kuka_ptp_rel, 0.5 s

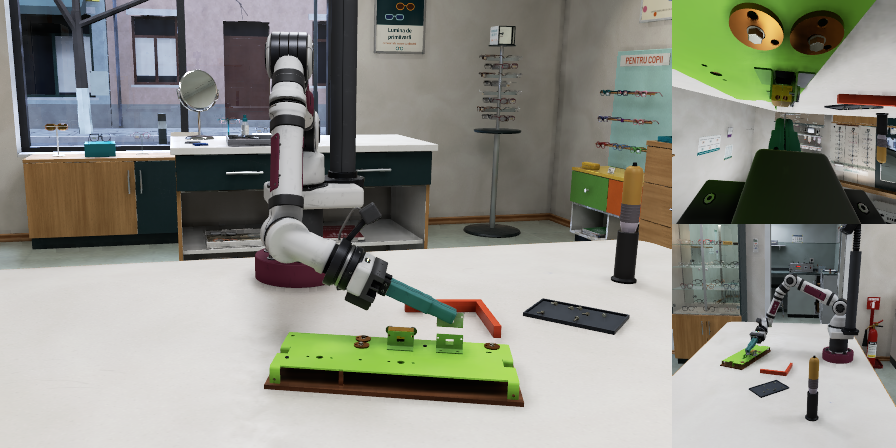R joints 12 59 98 66 77 4, 480 121 76, 32 86 -40, -93 36 1, 0. Camera 1318 -231 385, -95 22 -20, 23 97 1

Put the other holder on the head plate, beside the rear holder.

PTP_REL {A1 -0.22, A2 2.23, A3 -0.64, A4 1.05, A5 -0.06, A6 -2.16}
GRIP(0.1)
